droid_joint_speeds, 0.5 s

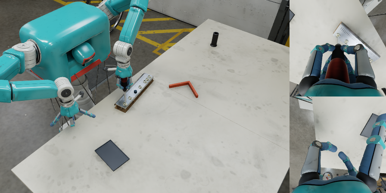R joints 93 82 -95 134 -87 70 -75, 340 -290 139, 0 0 -100, 81 -59 -1, 10, tips 0 -12 111, 97 0 108, 0 12 111, -93 0 111. L joints 129 28 -115 105 -54 49 -102, 383 20 173, 2 -3 -100, -100 0 -2, 22, tips 0 19 121, 18 0 122, 0 -17 122, -18 0 121. Torso joints 392. Base. Camera 1098 -713 1091, -45 56 -70, 78 63 0

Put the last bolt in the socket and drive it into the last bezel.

[0.00, 0.00, 0.00, 0.00, 0.00, 0.00, 0.00, 0.92, 0.000, 0.000, 0.000, 0.000, 0.000, 0.000, 0.000, 0.000, 0.000, 0.000, 0.000, 0.000, -0.01, 0.00, -0.01, 0.01, -0.02, -0.02, 0.01, 0.94, 0.000, 0.000, -0.002, 0.000, 0.000, -0.002, 0.000, 0.000, 0.000, 0.000, 0.000, 0.000, 0.000, 0.000, 0.000, 0.000]
